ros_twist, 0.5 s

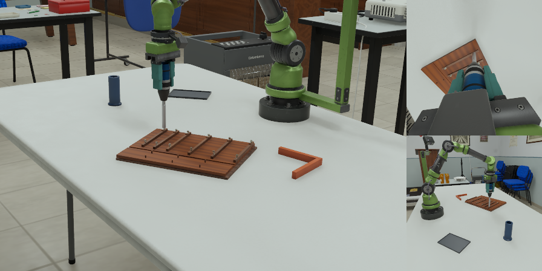R 454 -31 164, 0 1 -100, -97 -26 0, 38. Camera 1341 1396 598, -55 -76 -33, -81 58 2

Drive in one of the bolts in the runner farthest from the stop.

twist: {linear: {x: 0.000, y: 0.000, z: 0.000}, angular: {x: 0.00, y: 0.00, z: 0.00}}
gripper: {position: 0.000}
